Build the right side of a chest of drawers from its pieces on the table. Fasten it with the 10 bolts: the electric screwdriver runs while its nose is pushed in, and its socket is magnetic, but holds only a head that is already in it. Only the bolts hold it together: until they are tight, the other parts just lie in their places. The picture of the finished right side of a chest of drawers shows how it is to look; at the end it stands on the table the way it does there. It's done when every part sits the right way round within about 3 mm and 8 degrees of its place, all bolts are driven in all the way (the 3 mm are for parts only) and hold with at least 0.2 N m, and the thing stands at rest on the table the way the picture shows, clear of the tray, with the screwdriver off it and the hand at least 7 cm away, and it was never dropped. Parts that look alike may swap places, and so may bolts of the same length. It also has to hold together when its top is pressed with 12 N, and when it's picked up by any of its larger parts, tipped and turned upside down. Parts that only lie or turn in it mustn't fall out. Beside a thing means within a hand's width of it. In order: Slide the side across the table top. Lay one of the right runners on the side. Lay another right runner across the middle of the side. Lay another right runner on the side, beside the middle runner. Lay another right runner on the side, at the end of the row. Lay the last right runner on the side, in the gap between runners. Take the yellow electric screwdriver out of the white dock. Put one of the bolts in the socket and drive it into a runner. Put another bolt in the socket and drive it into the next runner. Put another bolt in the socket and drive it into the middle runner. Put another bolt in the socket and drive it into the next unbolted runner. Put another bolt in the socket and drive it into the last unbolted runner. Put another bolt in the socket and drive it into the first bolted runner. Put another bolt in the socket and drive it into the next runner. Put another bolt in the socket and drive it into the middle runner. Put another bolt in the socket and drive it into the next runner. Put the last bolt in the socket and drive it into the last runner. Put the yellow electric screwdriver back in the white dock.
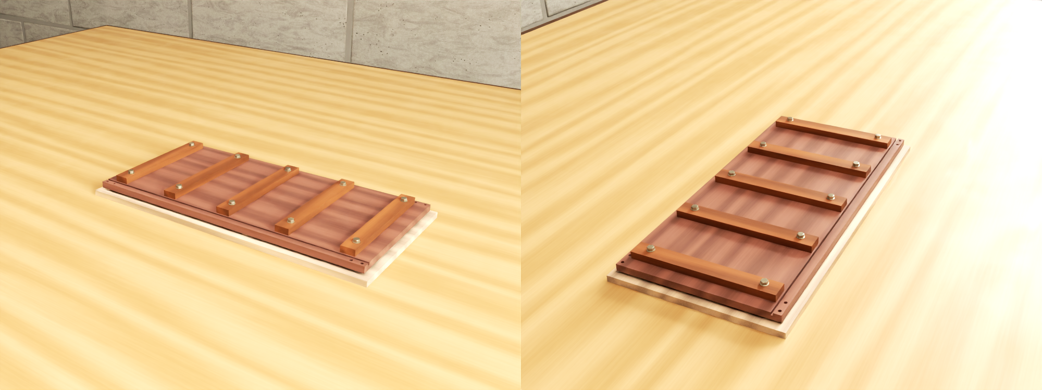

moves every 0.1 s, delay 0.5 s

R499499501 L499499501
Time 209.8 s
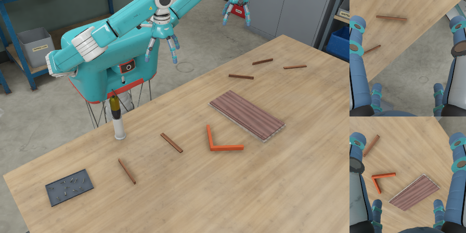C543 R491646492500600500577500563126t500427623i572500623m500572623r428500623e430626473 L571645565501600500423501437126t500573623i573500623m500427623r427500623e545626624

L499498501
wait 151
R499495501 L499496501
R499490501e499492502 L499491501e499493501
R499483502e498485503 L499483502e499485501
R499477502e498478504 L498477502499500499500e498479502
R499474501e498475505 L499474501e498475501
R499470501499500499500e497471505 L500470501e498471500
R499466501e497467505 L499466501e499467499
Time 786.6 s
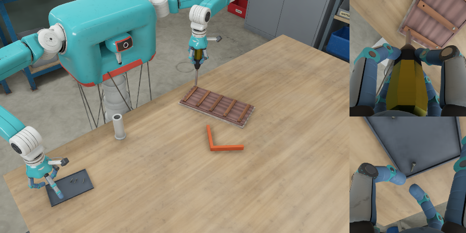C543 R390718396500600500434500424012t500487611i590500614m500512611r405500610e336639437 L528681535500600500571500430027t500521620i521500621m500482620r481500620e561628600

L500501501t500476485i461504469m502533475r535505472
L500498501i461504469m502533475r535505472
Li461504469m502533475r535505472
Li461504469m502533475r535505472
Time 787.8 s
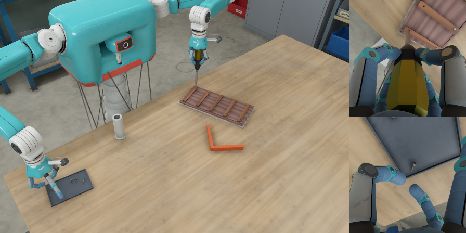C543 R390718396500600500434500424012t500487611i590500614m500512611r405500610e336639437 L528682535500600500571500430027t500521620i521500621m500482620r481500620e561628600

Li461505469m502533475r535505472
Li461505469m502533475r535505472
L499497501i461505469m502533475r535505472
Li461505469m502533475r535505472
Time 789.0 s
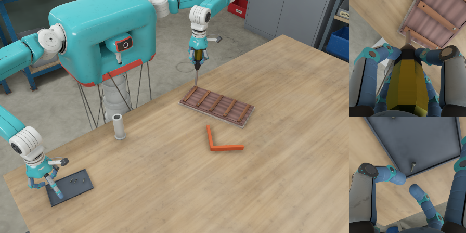C543 R390718396500600500434500424012t500487611i590500614m500512611r405500610e336639437 L528682535500600500571500430027t500521620i521500621m500482620r481500620e561628600

Li461505469m502533475r535505472
Li461505469m502533475r535505472
Li461505469m502533475r535505472
Li461505469m502533475r535505472
Li461505469m502533475r535505472
Li461505469m502533475r535505472
Li461505469m502533475r535505472
Li461505469m502533475r535505472
L500498499i461505469m502533475r535505472
L500499499i461505469m502533475r535505472
Li461505469m502533475r535505472
L499499500i461505469m502533475r535505472
L499500500i461505469m502533475r535505472
L500501501i461505469m502533475r535505472
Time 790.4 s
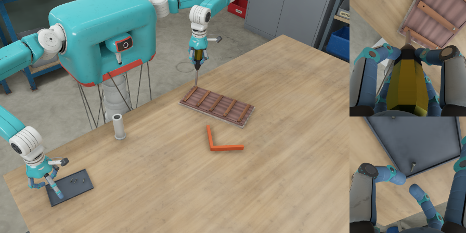C543 R390718396500600500434500424012t500487611i590500614m500512611r405500610e336639437 L528682535500600500571500430027t500521620i521500621m500482620r481500620e561628600

L500501501i461505469m502533475r535505472
L499500501i461505469m502533475r535505472
Li461505469m502533475r535505472
Li461505469m502533475r535505472
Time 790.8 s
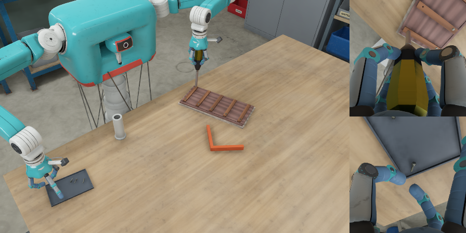C543 R390718396500600500434500424012t500487611i590500614m500512611r405500610e336639437 L528682535500600500571500430027t500521620i521500621m500482620r481500620e561628599

Li461505469m502533475r535505472
Li461505469m502533475r535505472
Li461505469m502533475r535505472
Li461505469m502533475r535505472
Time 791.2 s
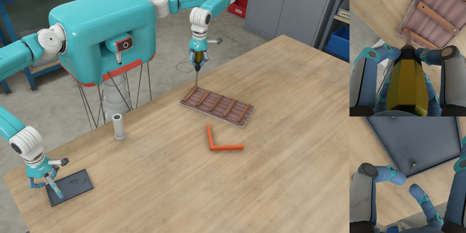C543 R390718396500600500434500424012t500487611i590500614m500512611r405500610e336639437 L528684535500600500571500430027t500521620i521500621m500482620r481500620e561629599

Li461505469m502533475r535505472
Li461505469m502533475r535505472
Li461505469m502533475r535505472
Li461505469m502533475r535505472
Li461505469m502533475r535505472
L500500501i461505469m502533475r535505472
L500502501i461505469m502533475r535505472
L499503501i461505469m501533475r535505472
L499504500i461505469m501533476r535505472
Li461505469m501533476r535505472
Li461505469m501533476r535505472
L499502501i461505469m501533476r535505472
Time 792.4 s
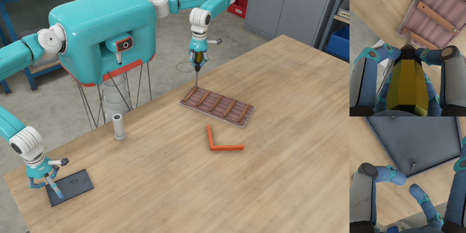C543 R390718396500600500434500424012t500487611i590500614m500512611r405500610e336639437 L528684535500600500571500430027t500521620i521500621m500482620r481500620e561629599

Li461505469m501533476r535505472
Li461505469m501533476r535505472
L500502501i461505469m501533476r535505472
Li461505469m501533476r535505472
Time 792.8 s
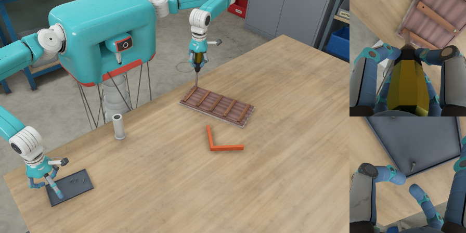C543 R390718396500600500434500424012t500487611i590500614m500512611r405500610e336639437 L528685535500600500571500430027t500521620i521500621m500482620r481500620e561630599

Li462505469m501532476r535505472
Li462505469m501532476r535505472e502514501
L499502501i462505469m501532476r535505472
L499503502i462505469m501532476r535505472
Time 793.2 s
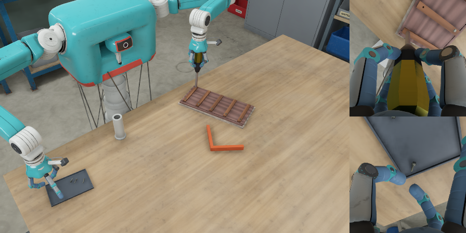C543 R390718396500600500434500424012t500487611i590500614m500512611r405500610e336639437 L528685535500600500571500430027t500521620i521500621m500482620r481500620e561630599

Li462505469m501532476r535505472
L500503502i462505470m501532476r535505472
L500503501i462505470m501532476r535505472
Li462505469m501532476r535505472
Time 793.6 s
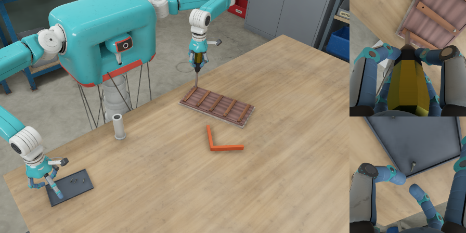C543 R390718396500600500434500424012t500487611i590500614m500512611r405500610e336639437 L528686535500600500571500430027t500521620i521500621m500482620r481500620e561632599

Li462505469m501532476r535505472
L500503501i462505469m501532476r535505472
Li462505469m501532476r535505472
Li462505469m501532476r535505472
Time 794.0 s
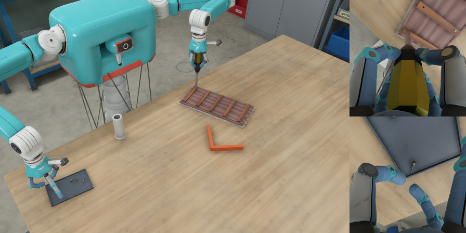C543 R390718396500600500434500424012t500487611i590500614m500512611r405500610e336640438 L528686535500600499571500430027t500521620i521500621m500482620r481500620e562633599

L499503502i462505469m501532476r535505472
Li462505469m501532476r535505472
L500503501i462505469m501532476r535505472
Li462505469m501532476r535505472
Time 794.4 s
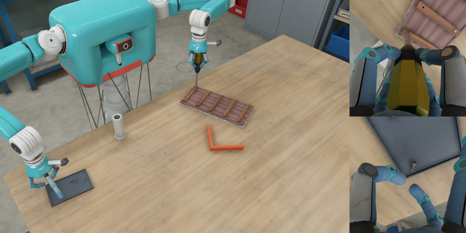C543 R390718396500600500434500424012t500487611i590500614m500512611r405500610e336640438 L528686535500600499571500430027t500521620i521500621m500482620r481500620e562633599

Li462505469m501532476r535505472
Lt500475485i462505470m501532477r535505472
L500503502i462505470m501532477r535505472
Li462505470m501532476r535505472
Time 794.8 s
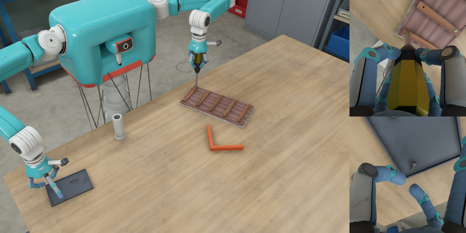C543 R390718396500600500434500424012t500487611i590500614m500512611r405500610e336640438 L528686535500600499571500430027t500521620i521500621m500482620r481500620e562633599

L500503501i462505470m501532476r535505472
Li462505470m501532476r535505472
Li462505470m501532476r535505472
Li462505470m501532476r535505472
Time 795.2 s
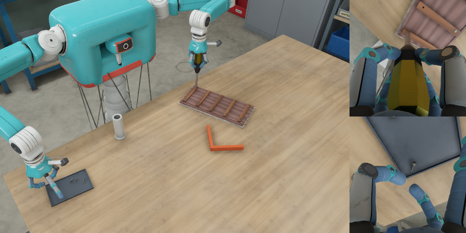C543 R390718396500600500434500424012t500487611i590500614m500512611r405500610e336640438 L528686535500600500571500430027t500521620i521500621m500482620r481500620e562634599

L500503502i462505470m501532476r535505472
Li462505470m501532476r535505472
L499503501i462505470m501532476r535505472
Lt500475484i462505470m501532476r535505472
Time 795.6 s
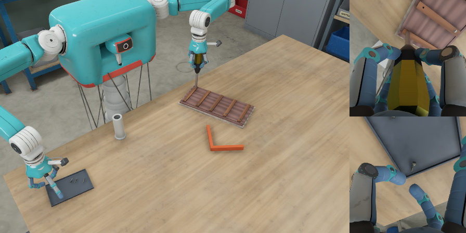C543 R390718396500600500434500424012t500487611i590500614m500512611r405500610e336640438 L528687535500600499571500430027t500521620i521500621m500482620r481500620e562634599

L500503501500500500500i462505470m501532476r535505472
Li462505470m501532477r535505472
Li462505470m501532477r535505472
Li462505470m501532477r536505472
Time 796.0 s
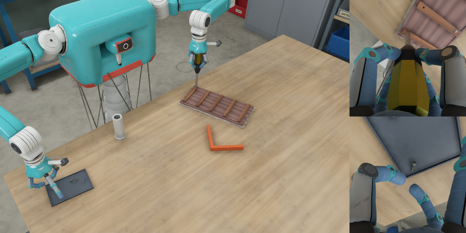C543 R390718396500600500434500424012t500487611i590500614m500512611r405500610e336640438 L528687535500600499571500430027t500521620i521500621m500482620r481500620e562634599

R500499500500498500500 L500503501i462505470m501532477r536505472
R501500500500491500500 Li462505470m501532477r536505472
R501501499500483500500 Li462505470m501532477r536505472
R502502498500474500500 Li462505470m501532477r536505472
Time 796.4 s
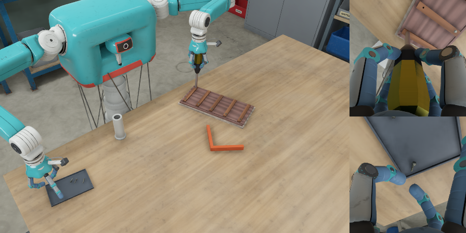C543 R390718396500600500434500424012t500487611i590500614m500512611r405500610e336640438 L528687535500600499571499430027t500521620i521500621m500482620r481500620e562634599

R502503497500467500500 Li462505470m501532477r536505472
R501503497500464500500 Li462505470m501532477r536505472
R501503498500465500500 Li462505470m501532477r536505472
R502503498500469500500 Li462505470m501532477r536505472
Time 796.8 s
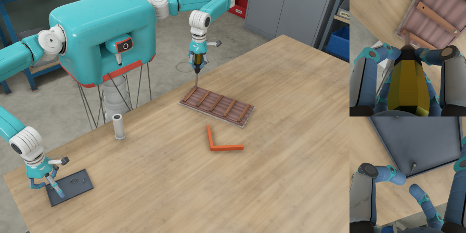C543 R390718396500600500442500419012t500487611i590500614m500512611r405500610e336640437 L528687535500600499572499430027t500521620i521500621m500482620r481500620e562634599

R502503498500474500500 Li462505470m501532477r536505472
R501504499500482500500 Li462505470m501532477r536505472
R500504500500491500500 Li462505470m501532477r536505472
R500505501500496500500 Li462505470m501532477r536505472
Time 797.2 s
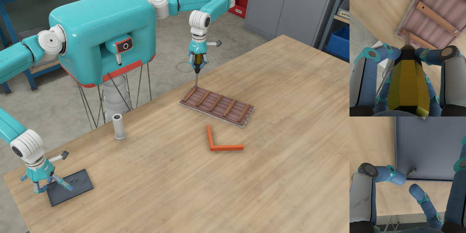C543 R391720394500600500486500401012t500487611i590500614m500512611r405500610e337642437 L528687535500600499571499430027t500521620i521500621m500482620r481500620e562634599

R500504501 Li462505470m501532477r536505472
R500504500 Li462505470m501532477r536505472
R500502498 Li462505470m501532477r536505472
R501502497i505500496 Li462505470m501532477r536505472
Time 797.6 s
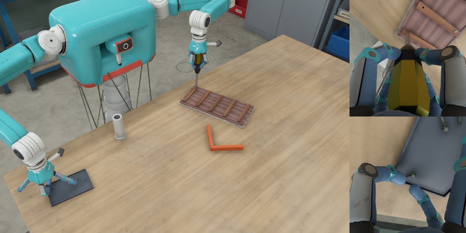C543 R392722393500600500517500401012t500487611i590500614m500512611r405500610e338644436 L528687535500600499571499430027t500521620i521500621m500482620r481500620e562634599

R501502496m500501500 Li462505470m501532477r536505472
R501502496i505500496 Li462505470m501532477r536505472
Rt500499501i504500496m500503501 Li462505470m501532477r536505472
Rt500504501m500498502 Li462505471m501532477r536505472
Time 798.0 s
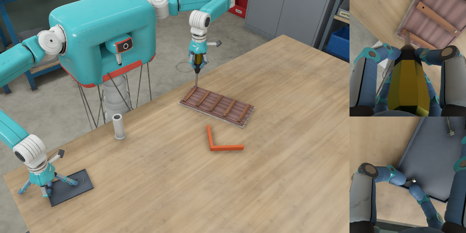C543 R392724393500600500521500402011t500488611i590500614m500512611r405500610e339645436 L528687535500600499571499430027t500521620i521500621m500482620r481500620e562634599

Li462505471m501532477r536505472
Rt500505500i502500498m500497502 Li462505470m501532477r536505471
R499501500t500505500m500497501 Li462505470m501532477r536505471
Rt500505500m500496501 Li462505471m501532477r536505472
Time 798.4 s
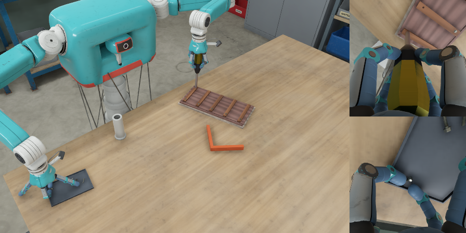C543 R392725392501600500521500402009t500488610i595500610m500510609r405500610e340646435 L528687535500600499571499430027t500521620i521500621m500482620r481500620e562634599

Rt500504500m500496501 Li462505471m501532477r536505472
Rt500501499m500499499r499500499 Li462505471m501532477r536505472
Rt500502497i500500499m500496496r501500501 Li462505470m501532477r536505471
Ri498500502r503500503 Li462505470m501532477r536505471
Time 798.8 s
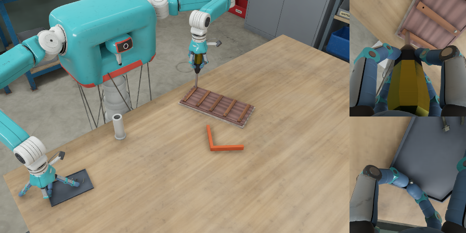C543 R393725392501600500521500402001t500492611i594500611m500507610r405500610e340646435 L528687535500600499571499430027t500521620i521500621m500482620r481500620e562634599

R499500501t500504498i497500503m500495497r505500504 Li462505471m501532477r536505472
R499497501t500502499m500497499 Li462505471m501532477r536505472
R499494500 Li462505471m501532477r536505472
R499490500i499500501r502500501 Li462505470m501532477r536505471
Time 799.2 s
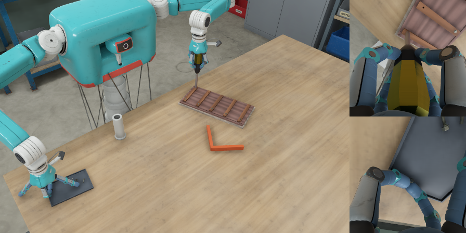C543 R393725392501600500521500402000t500495611i593500611m500506611r405500610e340646435 L528687535500600499571499430027t500521620i521500621m500482620r481500620e562634599

R500488500 Li462505471m501532478r536505472
R501488500r502500501 Li462505471m501532478r536505472
R501489500r502500502 Li462505471m501532478r536505472
R500491501 Li462505471m501532478r536505472
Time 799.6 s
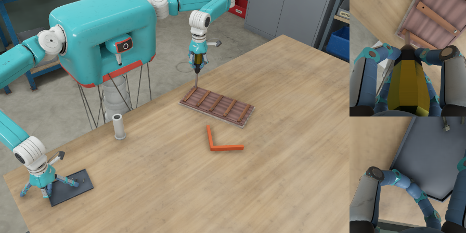C543 R392724392501600500521500402000t500495611i591500613m500506611r410500614e340646435 L528687535500600499571499430027t500521620i521500621m500482620r481500620e562634599

R499494501r502500501 Li462505471m501532478r536505472
Rr498500498 Li462505471m501532478r536505472
Rr497500498 Li462505471r536505472
Rr500500499 Li462505471r536505472
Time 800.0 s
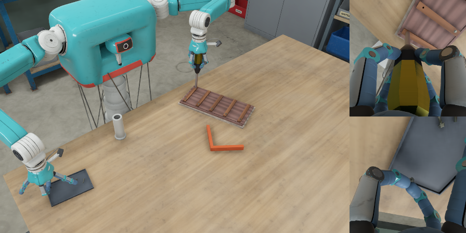C543 R392721392500600500521500402000t500495611i591500613m500506611r412500615e339644436 L528687535500600499571499430027t500521620i521500621m500482620r481500620e562634599

Rr502500501 Li462505471r536505472
Rr501500501 Li462505471r536505472
Rr501500501 Li462505471m501532478r536505472
Rt500502499 Li462505471m501532478r536505472
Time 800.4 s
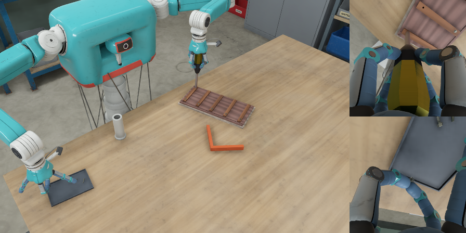C543 R392719392500600500521500402000t500495611i591500614m500506611r413500615e339643436 L528687535500600499571499430027t500521620i521500621m500482620r481500620e562634599

Rr500500499 Li462505471m501532478r536505472
Rm500496497r500500499 Li462505471m501532478r536505472
Li462505471m501532478r536505472
Li462505471m501532478r536505472
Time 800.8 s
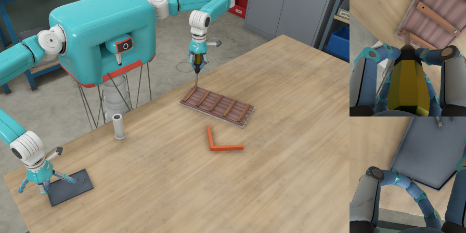C543 R392719392500600500521500402000t500495611i591500614m500506611r413500615e339643436 L528687535500600499571499430027t500521620i521500621m500482620r481500620e562634599

Rr500500501 Li462505471m501532478r536505472
Li462505471m501532478r536505472
Li462505471m501532478r536505472
Li462505471m501532478r536505472
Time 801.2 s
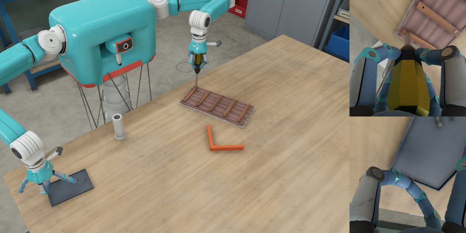C543 R392719392500600500521500402000t500495611i591500614m500506611r414500616e339643436 L528687535500600499571499430027t500521620i521500621m500482620r481500620e562634599

Rr499500499 Li462505471m501532478r536505472
R500496501 Li462505471m501532477r536505471
R500493501 Li462505471m501532477r536505471
R501486501r501500500 Li462505471r536505471
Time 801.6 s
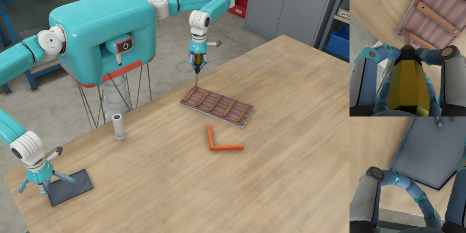C543 R392719392500600500521500402000t500495611i591500614m500506611r413500616e339643436 L528687535500600499571499430027t500521620i521500621m500482620r481500620e562634599

R502478502 L499503501i462505471r536505471
R506471506501499499500 Li462505471r536505471
R512468512502498497500 L499503501i462505471r536505471
R520469519502498496500 L499501501i462505471r536505471
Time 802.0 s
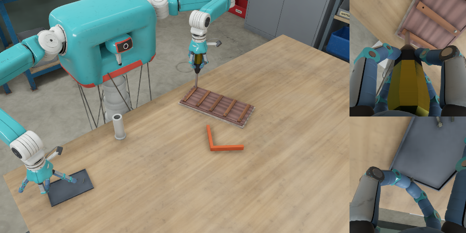C543 R392718392500600500521500402000t500495611i591500614m500506611r413500616e339643436 L528687535500600499571499430027t500521620i521500621m500482620r481500620e562634599

R528471524503498495500 L499500501i462505471r536505471
R531473528504497494500t500501499 L500498501500500501500i462505471r536505471
R532473530504497493500 L501497502499500502500i462505471r536505471
R531473531504497493500e505493498 L503498503498500504500i462505471r536505471
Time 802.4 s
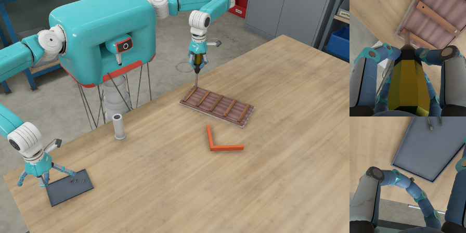C543 R394709394502600501522501402000t500495611i591500614m500506611r414500616e338639437 L528687534500600499571499430027t500521620i521500621m500482620r481500620e562634599

R531473531504497493500 L505499505497500505500i462505471r536505471
R531473530504497493500 L507499506497500506500i462505471r536505471
R531474529504497493500 L509500507496500507500i462505471r536505471
R530474529503497492500 L509500507495500508500i462505471r536505471
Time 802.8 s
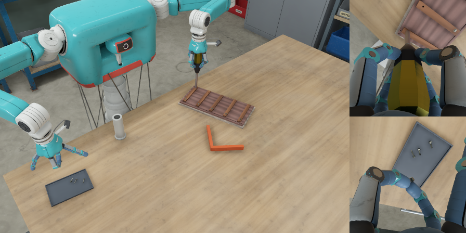C543 R406697404509599506525503403000t500495611i591500614m500506611r414500616e338636437 L528686534499600499571500430027t500521620i521500621m500482620r481500620e562634599

R529475530503497492500 L509501506495500508500t500475483i462505471m501532477r536505471
R530477531503497493500 L509501506495500508500i462505471m501532477r536505471
R532481532504496493500 L510502506496500508500i462505471m501532477r536505471
R534486534504496492500e519503491 L511503506496500508500t500475484i462505471m501532477r536505471
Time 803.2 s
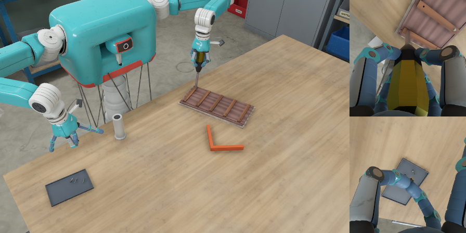C543 R420686417519597511530505405000t500495611i591500614m500506611r414500616e341634436 L530686536492600495571502430027t500521620i521500621m500482620r481500620e561633605

R535491534503497491500 L510503506495500508500i462505471m501532477r536505471
R534495535503497491500 L509503506495500508500i462505471m501532477r536505471
R534497535504497492500 L509503506495500508500i462505471m501532477r536505471
R534497534503497491500 L508501505495500507500i462505471r536505471
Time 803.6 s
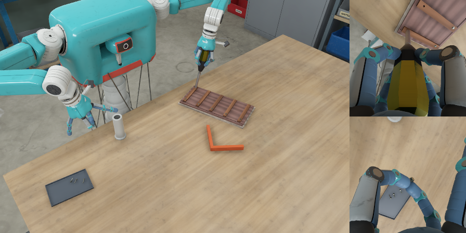C543 R433677430529594517535506406000t500495611i591500614m500506611r414500616e346634433 L534686539480597488571506430027t500521620i521500621m500481620r481500620e559633615

R534498535503497491500 L507499505495500507500i462505471r536505471
R535499536503497491500e532510494 L506496505496500506500i462505471r536505471
R536499536503497491500 L506491504497500505500i462505471r536505471
R536499535503497491500 L504486502498500504500i462505471r536505471
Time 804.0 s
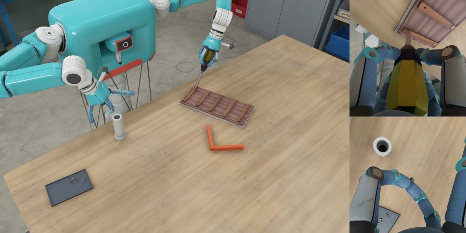C543 R448674445539589523540506409000t500495611i591500614m500506611r414500616e355637429 L538688541469593482570509429027t500521620i521500621m500481620r481500620e557631622

R536499535503497491500 L502482501498500503500i462505471r536505471
R534501533502497491500 L499483496499498504500i462505471r536505471
R533502532502498491500 L497485490500496505500i462505471r536505471
R528510527502498493500 L493489482500493508500i462505471r536505471
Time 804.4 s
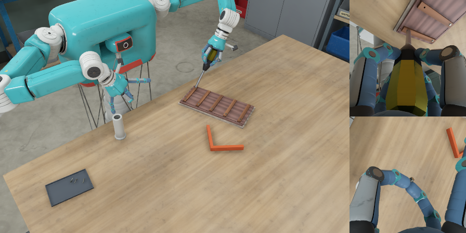C543 R464674460549582529545505411000t500495611i591500614m500506611r414500616e368642426 L541688543460588476569512429027t500521620i521500621m500481620r481500620e555631627

R522520521502498494500 L490493476500491510500i462505471r536505471
R514532514501499496500 L488495471501490512500i462505471r536505471
R509540508500500497500 L486496468502489514500i462505471r536505471
R505541505500500498500 L486497468502489515500i462505471r536505471
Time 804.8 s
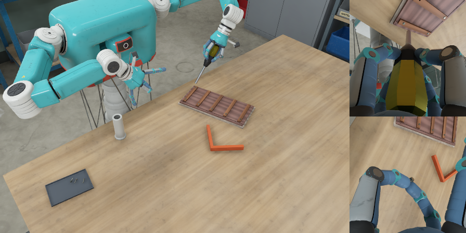C543 R480674475557574534550502413000t500495611i591500614m500505610r414500616e384648425 L542682542455585473570515430027t500521620i521500621m500481620r481500620e554630628

R503537505e499522505 L486498469502489515500i462505471r536505471
R501527504500500499500 L486497470502490514500i462505471r536505471
R500515502 L487497470503491514500i462505471r536505471
R500506500 L486496472503492513500i462505471r536505471
